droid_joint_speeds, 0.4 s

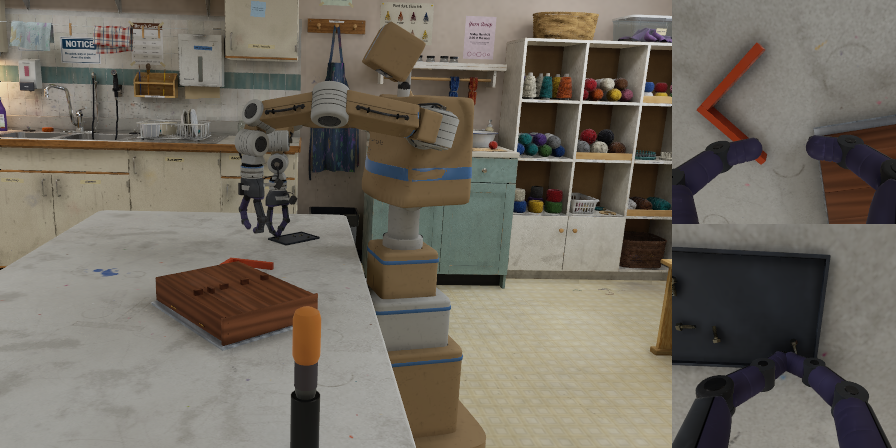R joints 93 24 -112 101 -69 -3 135, 373 -204 22, 0 0 -100, 86 51 0, 0, tips 0 -3 145, 0 5 146. L joints 106 8 -117 61 -73 25 72, 496 183 125, 0 -3 -100, -33 94 -3, 32, tips 0 24 130, 0 -24 131. Torso joints 453. Base. Camera 648 1717 506, -23 -95 -23, -97 23 3

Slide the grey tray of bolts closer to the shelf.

[-0.01, -0.01, 0.02, 0.08, -0.02, -0.04, 0.09, 1.00, 0.000, 0.006, -0.005, 0.000, -0.013, -0.008, 0.00, 0.00, 0.00, 0.00, 0.00, 0.00, 0.00, 0.75, 0.000, 0.000, 0.000, 0.000, 0.000, 0.000, 0.000, 0.000, 0.000, 0.000]
